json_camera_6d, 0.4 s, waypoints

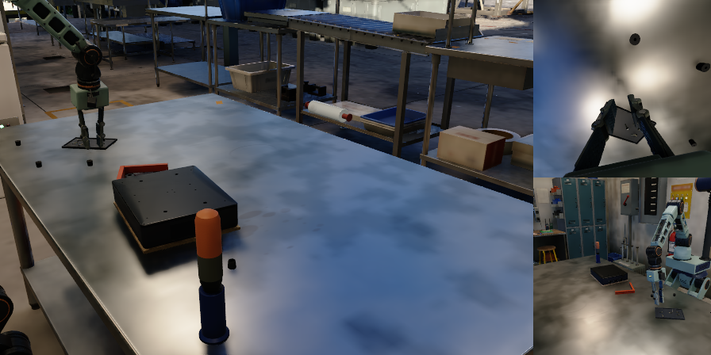R -540 -115 1573, -12 84 53, -80 24 -55, 28. Base. Camera 532, -1 -92 -38
{"arm": {"position": [-0.540, -0.115, 1.573], "rotation": [0.591, 0.484, -0.645, -0.798, 0.236, -0.555], "gripper": 0.028}, "base": [0.000, 0.000, 0.000]}

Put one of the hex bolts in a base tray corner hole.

{"arm": {"position": [-0.540, -0.122, 1.575], "rotation": [0.691, 0.441, -0.573, -0.711, 0.275, -0.647], "gripper": 0.028}, "base": [0.000, 0.000, 0.000]}
